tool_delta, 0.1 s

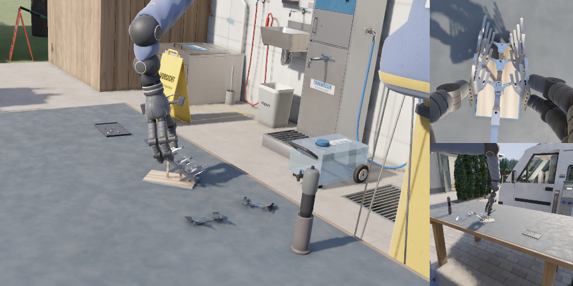R -91 559 1541, 30 95 -4, -19 2 -98, 77, tips 0 -54 177, 15 43 178, -15 46 178. Base. Camera 657, 3 32 95, 100 -8 0

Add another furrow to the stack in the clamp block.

R500499502500500500485t500521498i500483498m500482498 B500500500
